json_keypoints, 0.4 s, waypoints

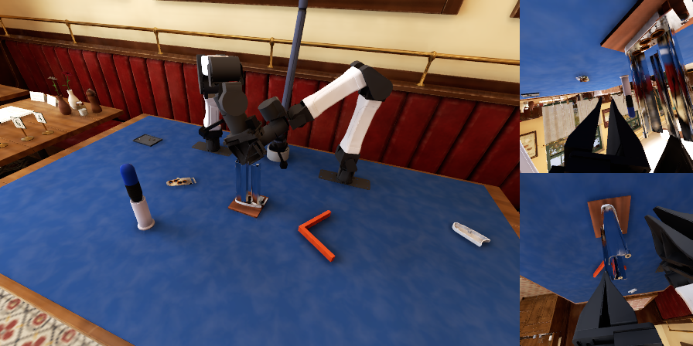R 372 -10 189, -3 46 -89, -100 -4 1, 0. L 275 -45 107, 55 -66 -52, 84 43 34, 15. Camera 900 226 560, -77 -26 -58, -35 94 4
{"right": {"points": [375.8, -65.2, 295.5, 382.2, -10.0, 188.7, 362.3, -10.9, 188.9]}, "left": {"points": [209.4, 34.2, 169.0, 289.7, -37.1, 112.5, 260.0, -52.3, 100.6]}}

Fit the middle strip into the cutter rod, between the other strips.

{"right": {"points": [368.2, -64.0, 288.9, 374.4, -8.9, 182.0, 354.5, -9.8, 182.2]}, "left": {"points": [209.5, 34.4, 169.0, 289.6, -37.0, 112.5, 259.9, -52.2, 100.6]}}
